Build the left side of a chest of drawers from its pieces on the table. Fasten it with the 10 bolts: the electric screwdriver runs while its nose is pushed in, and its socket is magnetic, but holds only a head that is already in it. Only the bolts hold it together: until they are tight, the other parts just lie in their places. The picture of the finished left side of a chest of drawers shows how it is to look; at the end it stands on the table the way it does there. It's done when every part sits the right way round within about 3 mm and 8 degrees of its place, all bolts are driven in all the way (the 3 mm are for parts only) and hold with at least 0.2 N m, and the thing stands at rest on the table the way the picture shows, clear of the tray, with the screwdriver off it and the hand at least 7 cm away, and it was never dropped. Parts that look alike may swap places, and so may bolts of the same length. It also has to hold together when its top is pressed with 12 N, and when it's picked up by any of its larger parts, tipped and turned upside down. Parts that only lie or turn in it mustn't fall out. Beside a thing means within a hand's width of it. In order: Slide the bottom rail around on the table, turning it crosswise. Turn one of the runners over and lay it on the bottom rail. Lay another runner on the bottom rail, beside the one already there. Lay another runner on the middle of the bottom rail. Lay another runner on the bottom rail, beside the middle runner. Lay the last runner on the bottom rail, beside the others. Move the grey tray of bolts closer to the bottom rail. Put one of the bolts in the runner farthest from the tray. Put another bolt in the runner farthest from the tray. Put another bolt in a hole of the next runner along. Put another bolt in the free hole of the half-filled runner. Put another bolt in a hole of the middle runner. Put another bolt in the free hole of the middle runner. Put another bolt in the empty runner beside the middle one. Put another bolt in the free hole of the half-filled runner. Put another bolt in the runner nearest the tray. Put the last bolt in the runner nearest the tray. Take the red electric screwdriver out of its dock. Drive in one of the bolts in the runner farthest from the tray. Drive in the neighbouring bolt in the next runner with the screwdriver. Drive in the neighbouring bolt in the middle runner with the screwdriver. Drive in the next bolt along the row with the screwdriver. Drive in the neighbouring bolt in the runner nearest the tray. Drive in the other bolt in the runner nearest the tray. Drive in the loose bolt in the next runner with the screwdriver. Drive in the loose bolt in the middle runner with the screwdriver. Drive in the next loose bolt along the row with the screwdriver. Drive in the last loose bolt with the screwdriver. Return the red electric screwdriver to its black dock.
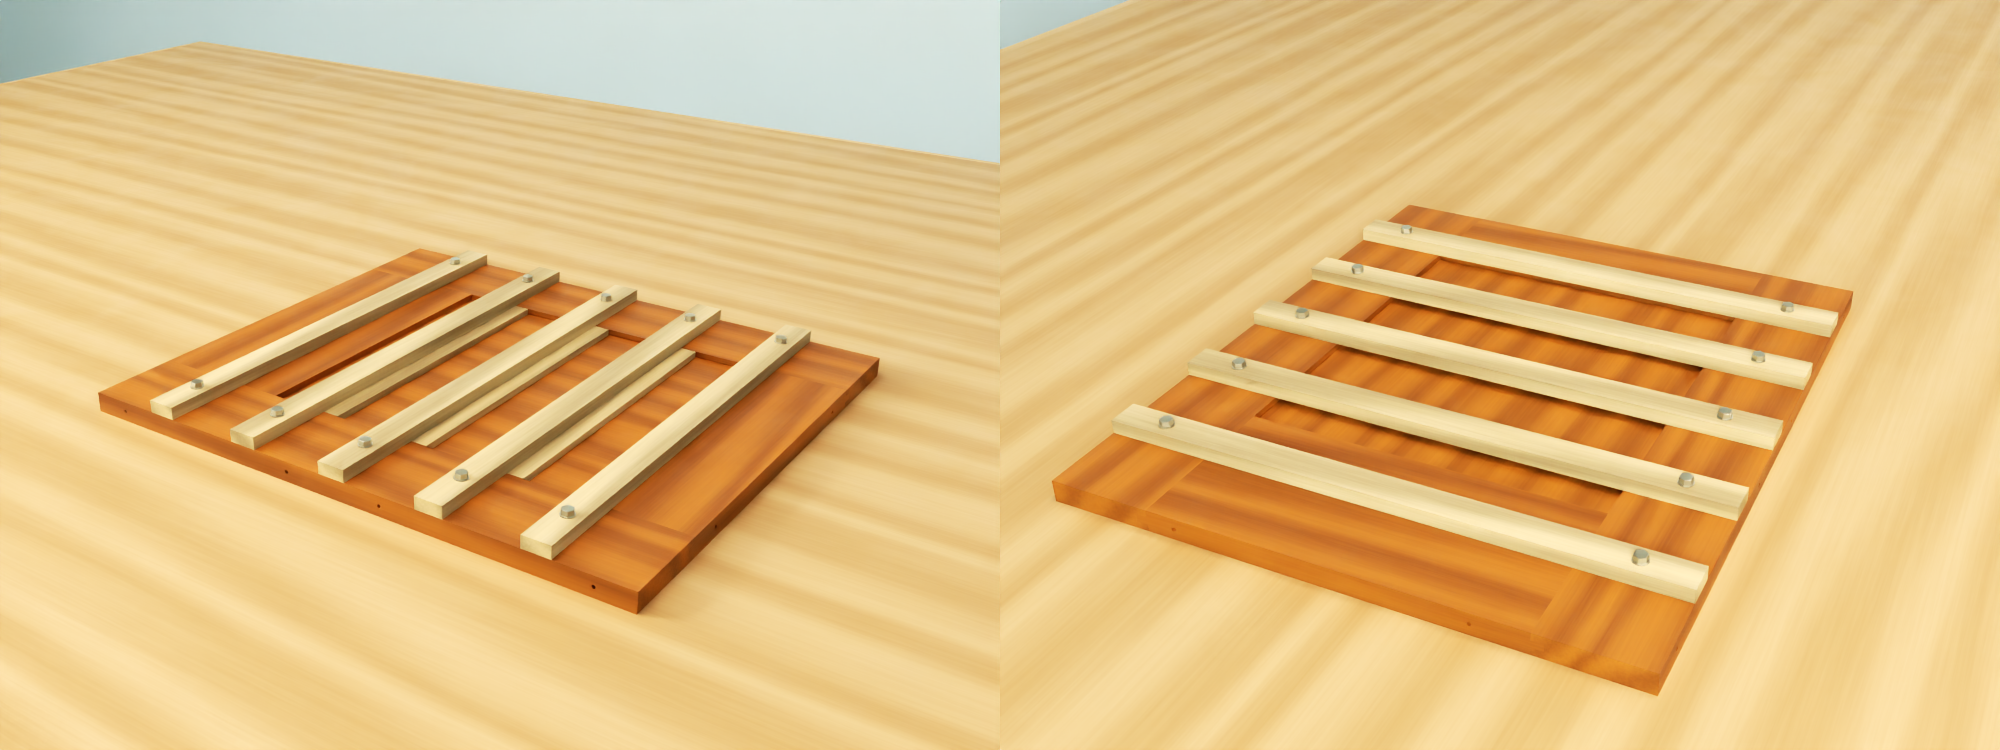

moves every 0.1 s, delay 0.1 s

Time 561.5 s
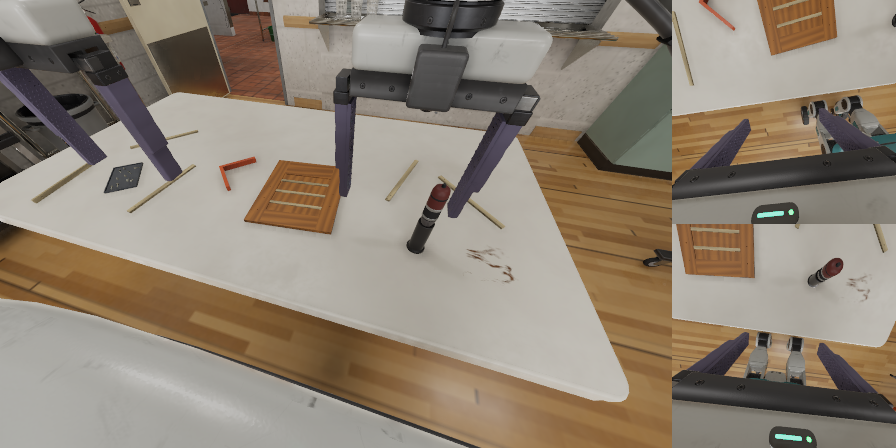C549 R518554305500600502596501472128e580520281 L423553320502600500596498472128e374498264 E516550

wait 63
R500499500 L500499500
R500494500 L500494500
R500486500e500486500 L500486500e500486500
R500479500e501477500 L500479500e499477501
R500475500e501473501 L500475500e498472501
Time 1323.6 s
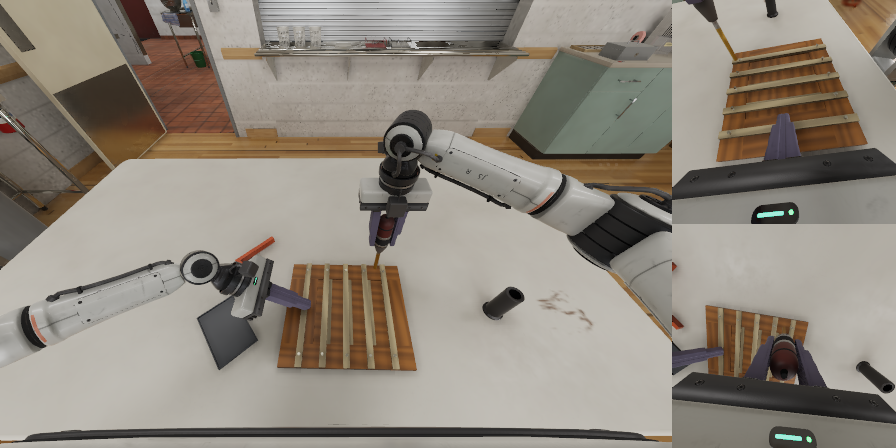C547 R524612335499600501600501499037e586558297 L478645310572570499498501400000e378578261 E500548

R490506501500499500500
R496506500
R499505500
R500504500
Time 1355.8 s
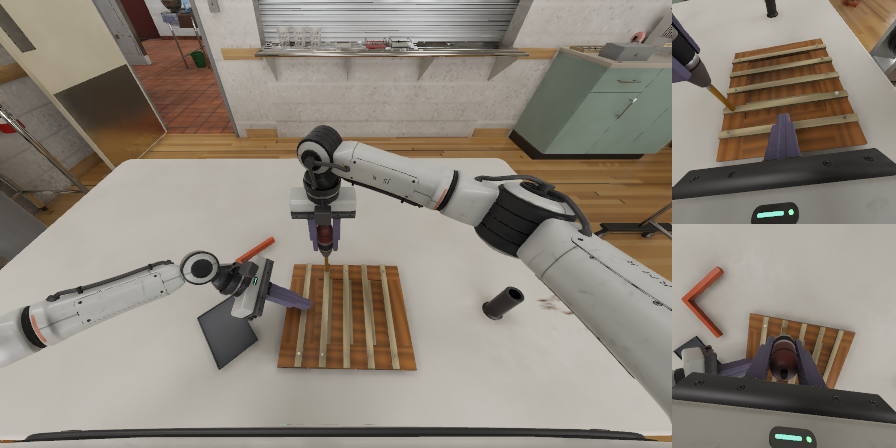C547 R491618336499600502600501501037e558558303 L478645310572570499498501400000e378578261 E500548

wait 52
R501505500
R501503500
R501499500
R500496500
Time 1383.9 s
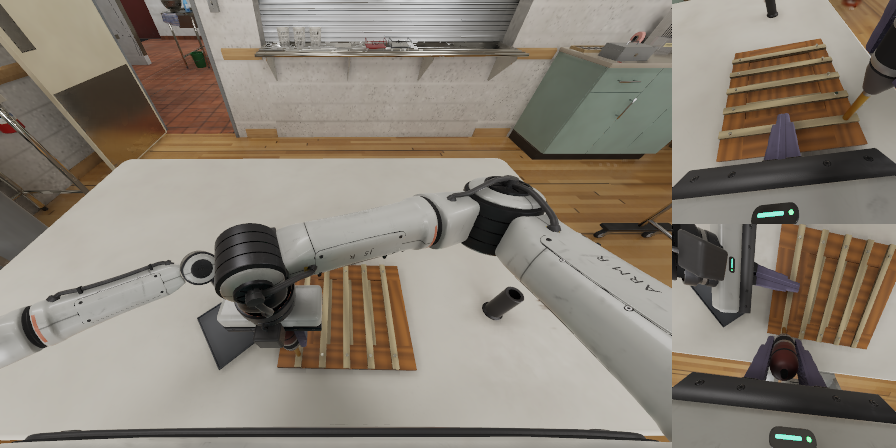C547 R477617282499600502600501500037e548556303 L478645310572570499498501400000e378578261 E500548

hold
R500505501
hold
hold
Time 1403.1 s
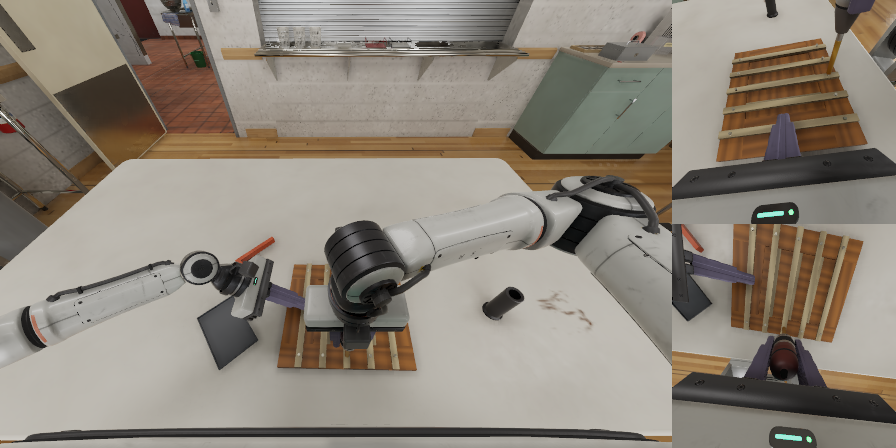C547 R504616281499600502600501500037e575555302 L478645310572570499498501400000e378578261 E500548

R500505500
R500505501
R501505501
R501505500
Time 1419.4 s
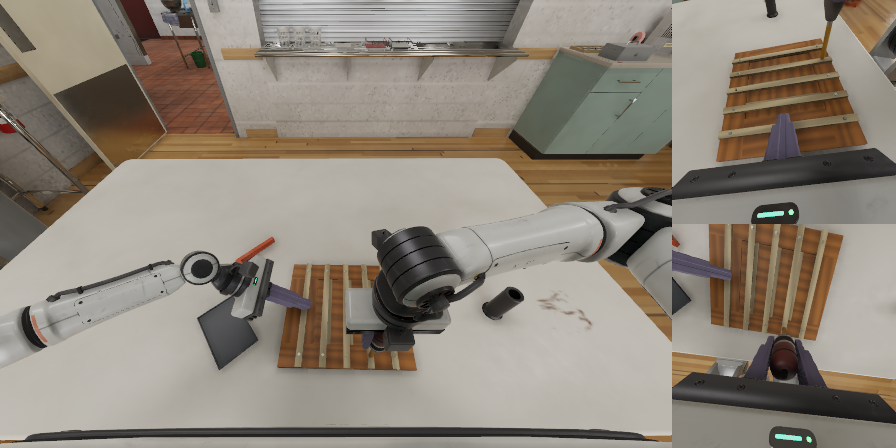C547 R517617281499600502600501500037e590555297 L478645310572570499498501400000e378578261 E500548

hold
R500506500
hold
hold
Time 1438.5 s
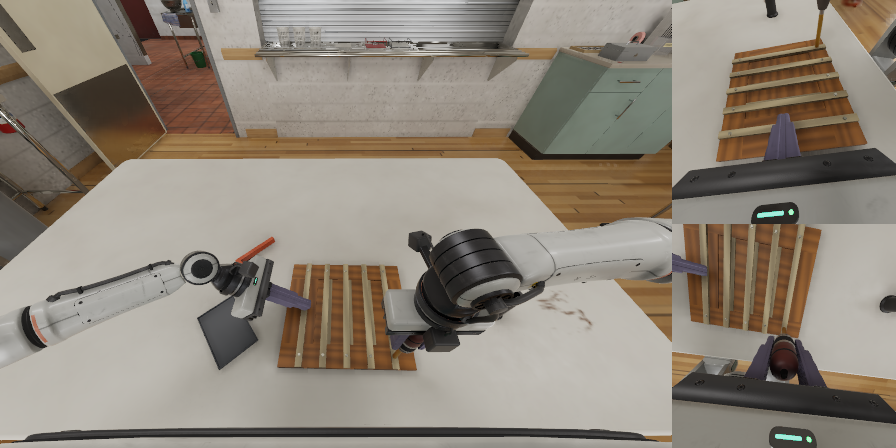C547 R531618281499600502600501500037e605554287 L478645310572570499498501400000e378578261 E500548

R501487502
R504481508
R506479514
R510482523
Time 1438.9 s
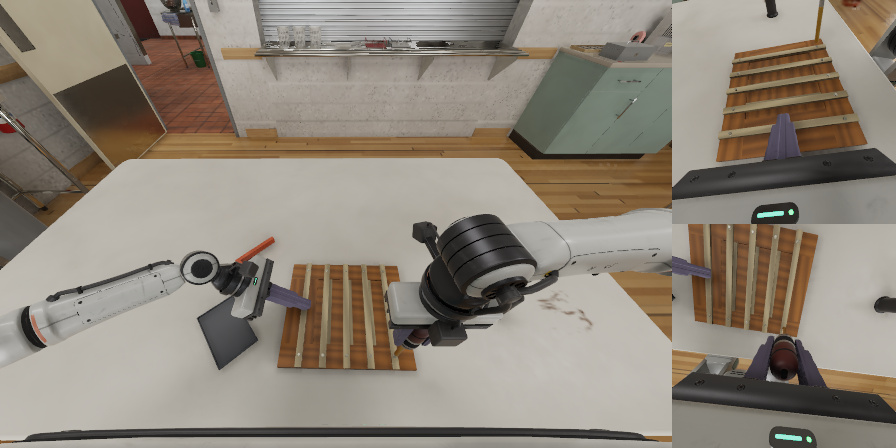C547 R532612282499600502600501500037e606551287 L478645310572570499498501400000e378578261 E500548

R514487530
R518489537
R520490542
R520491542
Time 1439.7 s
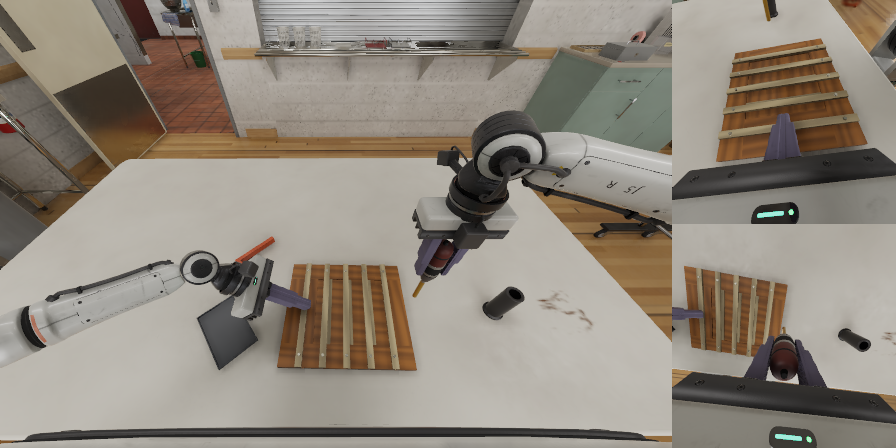C547 R546602312499600501600501500037e613544281 L478645310572570499498501400000e377578261 E500548

R529490524
R532490511
R535490500
R540490490
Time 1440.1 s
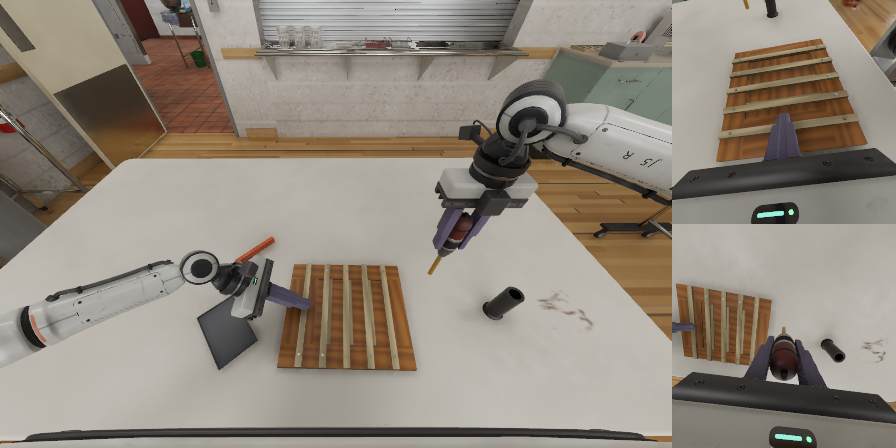C547 R559598323499600501600501500037e616542277 L478645310572570499498500400000e377578261 E500548

R543491484
R543492482
R542492483
R542491484
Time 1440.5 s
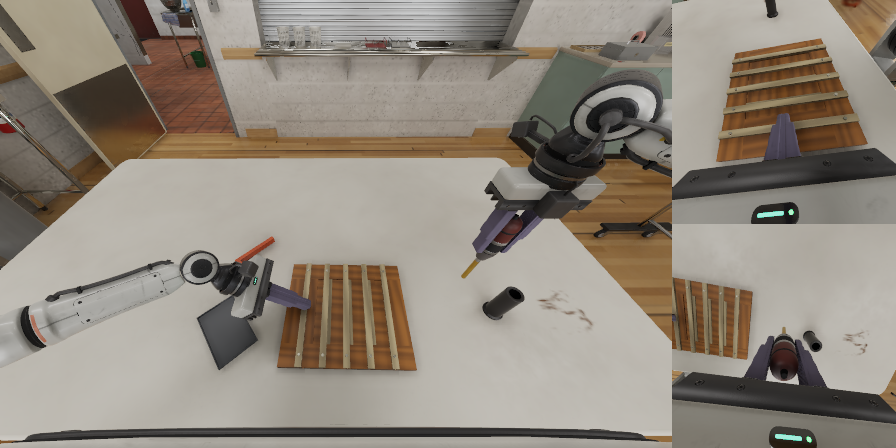C547 R577594317499600502600501500037e626541263 L478645310572570499498501400000e377578261 E500548

R541491484
R536492486
R529493489
R520495492
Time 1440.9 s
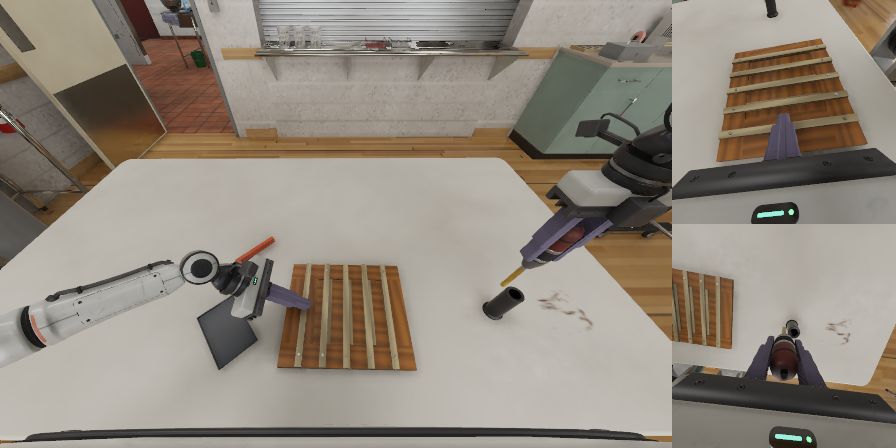C547 R594591310498600502600502500037e632540248 L478645310572570499498501400000e377578261 E500548

R512496495
R505498498
hold
R500499501
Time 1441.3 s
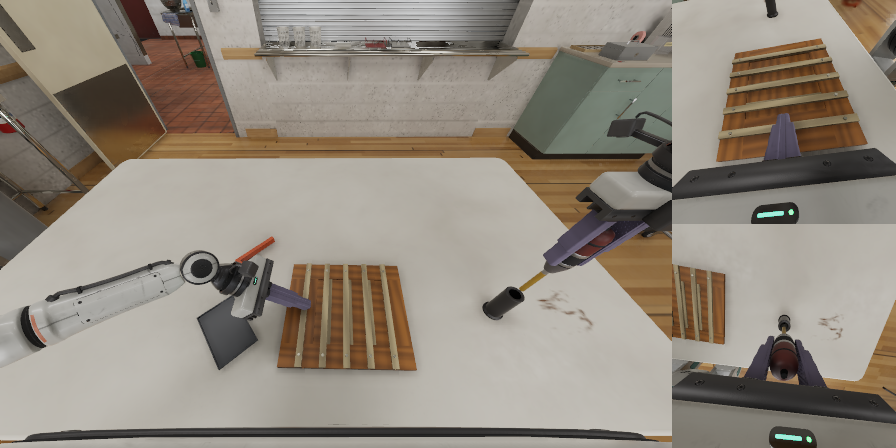C547 R601589307499600502600501499037e633539243 L478645310572570499498501400000e377578261 E500548

hold
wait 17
R500500500
R500502501
R500506501
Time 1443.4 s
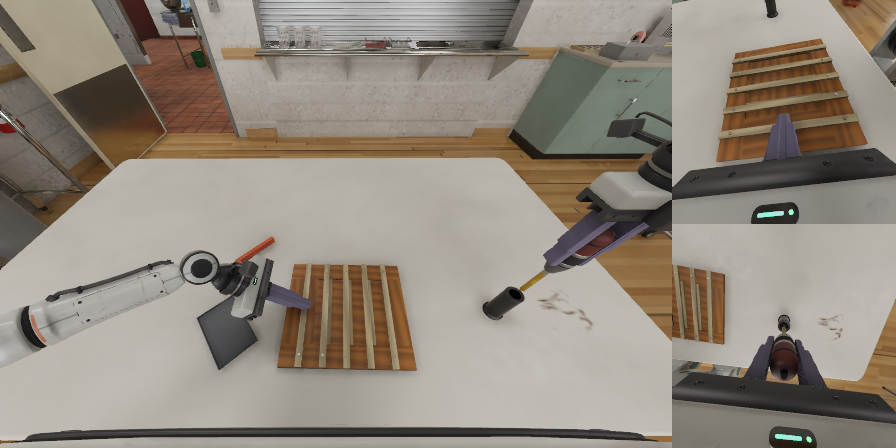C547 R601589307499600502600501499037e633539243 L478645310572570499498501400000e377578261 E500548

R500509501
R500512501
R500513500
R500516500
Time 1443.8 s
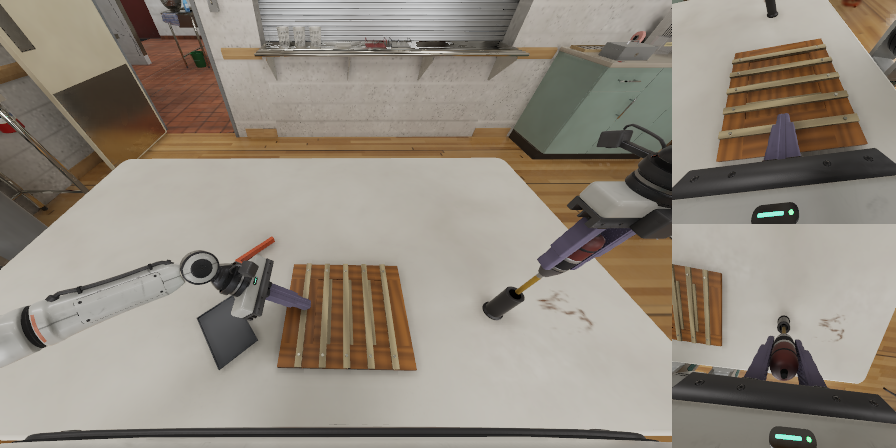C547 R601594308499600502600501499037e633540242 L478645310572570499498501400000e377578261 E500548

R500519500
R500522500
R500524501
R500525501
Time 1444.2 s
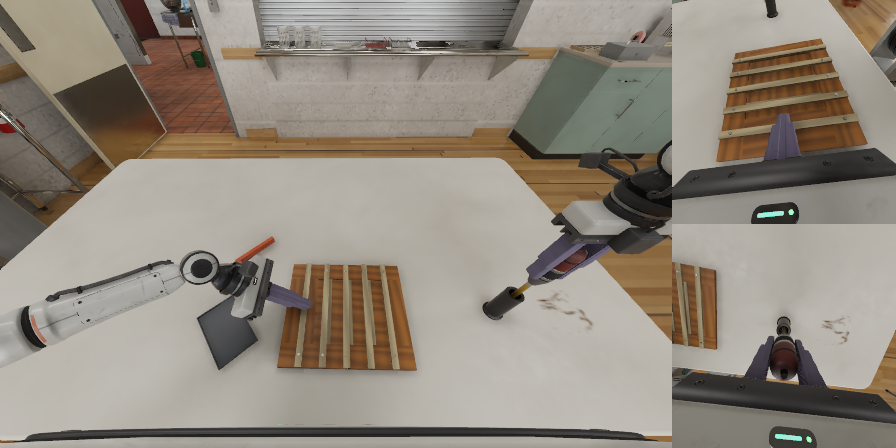C547 R601603308499600502600501500037e633541241 L478645310572570499498501400000e377578261 E500548

R499526501
R499523500
R500518500
R500513500e500498501
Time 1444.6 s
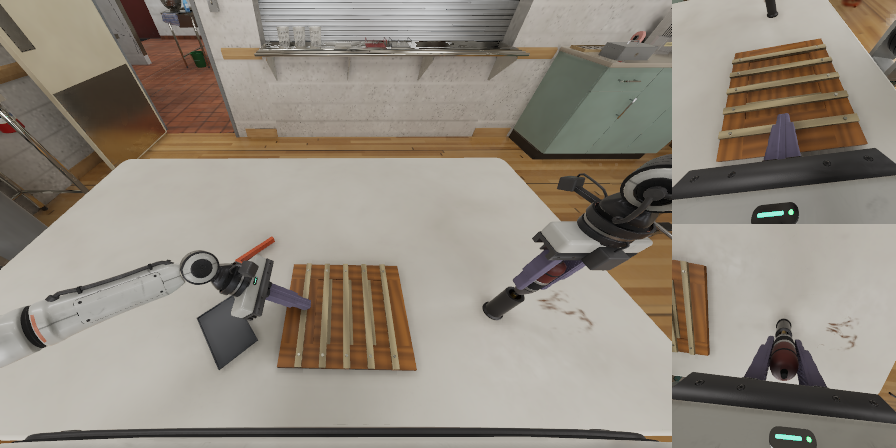C547 R601615308499600502600501499037e633543241 L478645310572570499498501400000e377578261 E500548

R499510500
R499506501
R500504500
R500501500
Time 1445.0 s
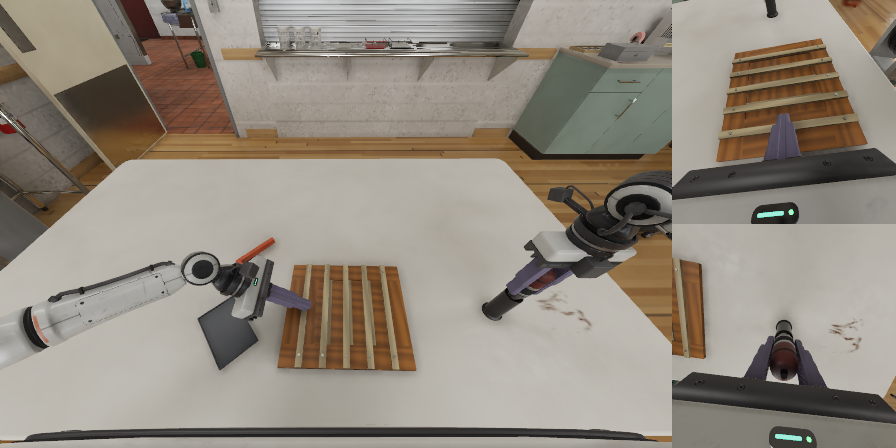C547 R601620308499600502600501499037e633543242 L478646310572570499498501400000e378578261 E500548

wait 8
R500500501500500500523
hold
R500500500
hold
hold
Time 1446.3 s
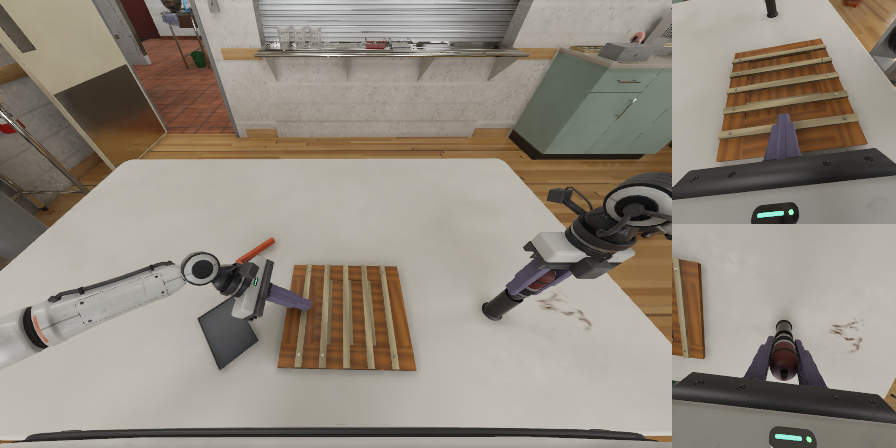C547 R601620308499600502600501500037e633543242 L478646310572570499498501400000e378578261 E500548

hold
hold
R500499500 L498504498
R500496500 L498500498499500501530
R500489501 L496492499
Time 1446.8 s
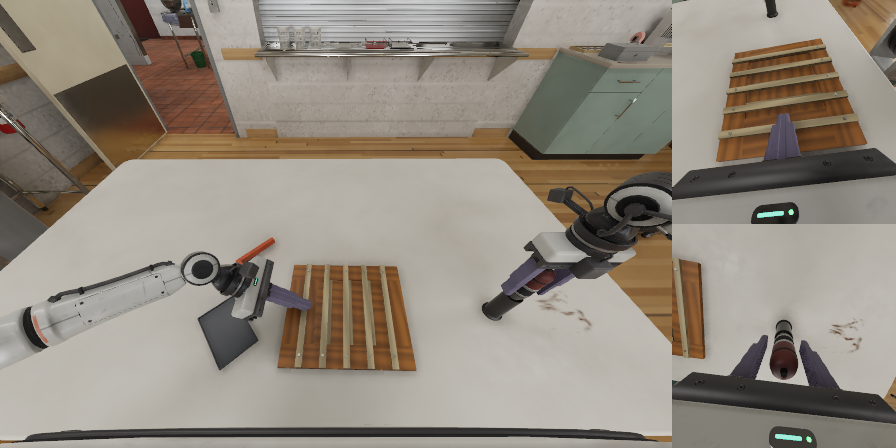C547 R601620308499600502600501499060e633543241 L478646310571570499498500400000e378578261 E500548

R500483500 L492482500
R500476500 L483475501
R500470500 L474473500
R500465500 L467471500
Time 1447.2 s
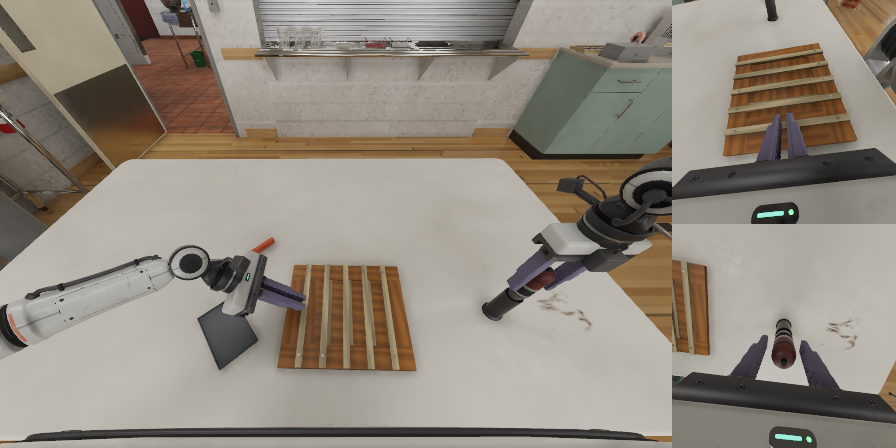C547 R601611308499600502600501500060e634542241 L472638310571570498498500400030e372571257 E500548

R500463500 L463470500
R500465500 L463471500
R499469500 L466474499
R499476500 L475481499
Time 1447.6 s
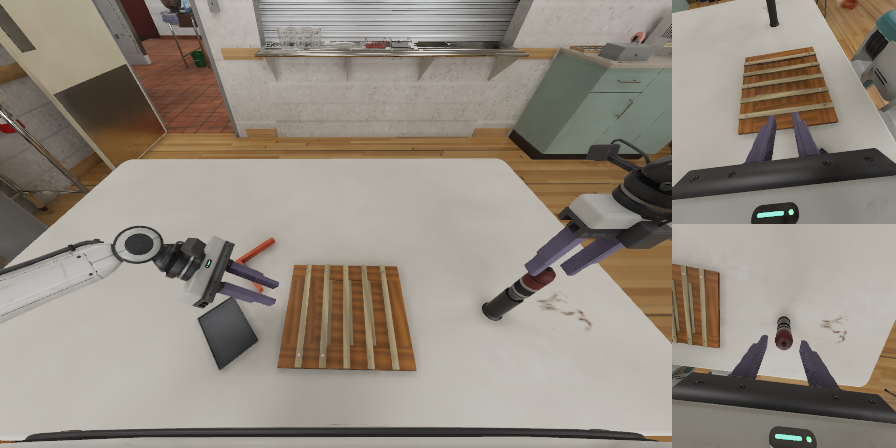C547 R601595308499600502600501499060e633540242 L457625310571570499498500400030e365561249 E500548

R500484500 L484488500
R501492500 L492494500
hold
L500501500
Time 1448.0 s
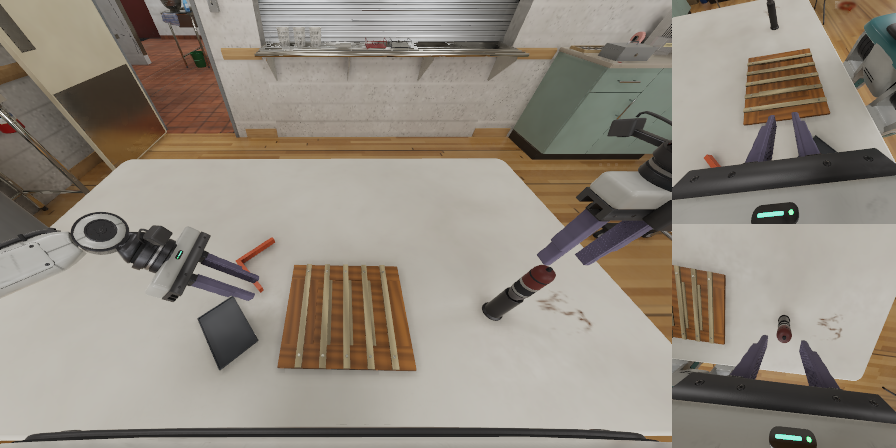C547 R601589308499600502600501499060e633540243 L450620309571570498498500400030e364558247 E500548

hold
hold
hold
hold
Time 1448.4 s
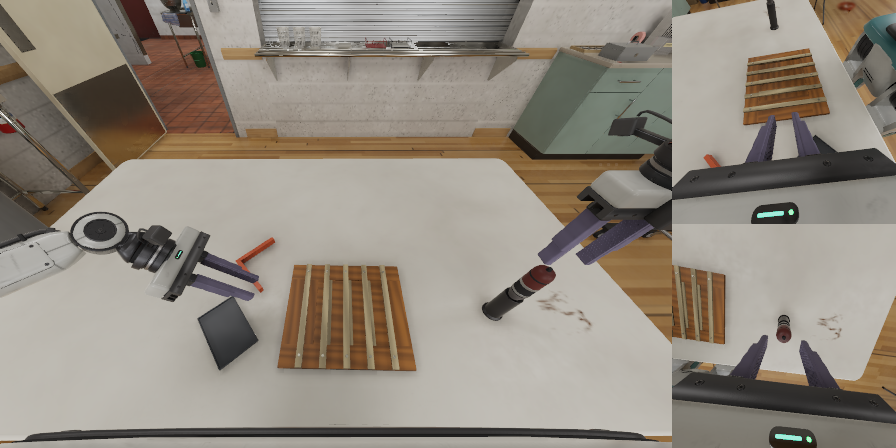C547 R601589308499600502600501499060e633540243 L451620310571570498498500400030e364558247 E500548

L500500500
hold
hold
hold
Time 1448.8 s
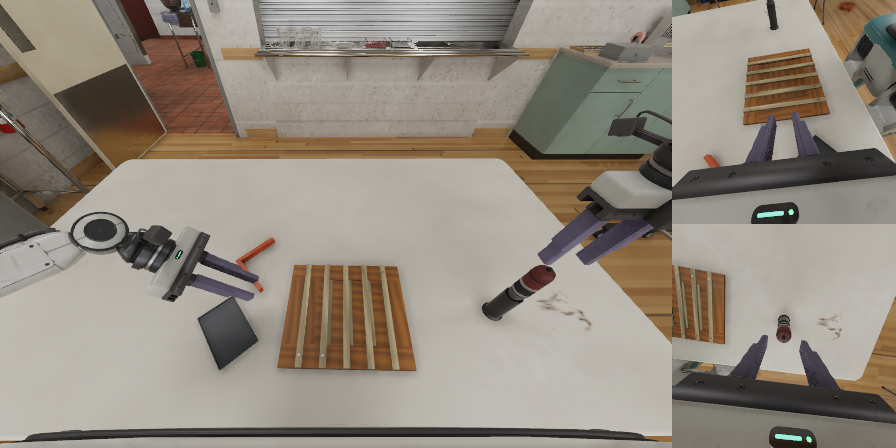C547 R601589308499600502600501499060e633540243 L451620309571570498498500400030e364558247 E500548

hold
hold
hold
hold
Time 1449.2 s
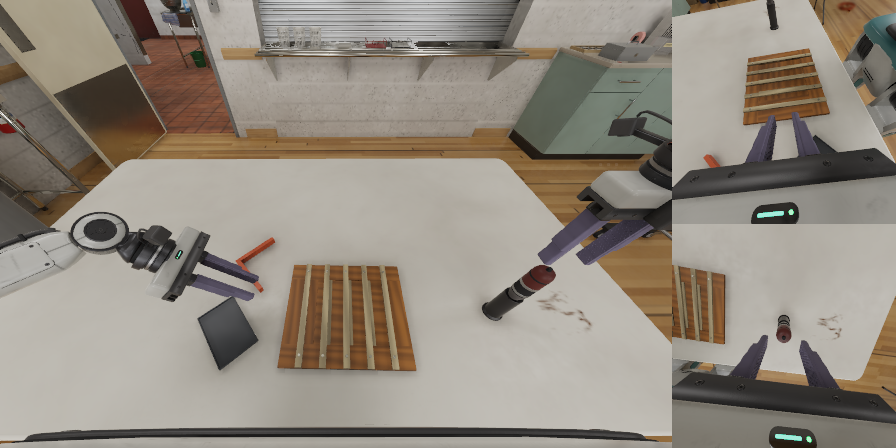C547 R601589308499600502600501499060e633540243 L451620309571570498498500400030e364558247 E500548

done
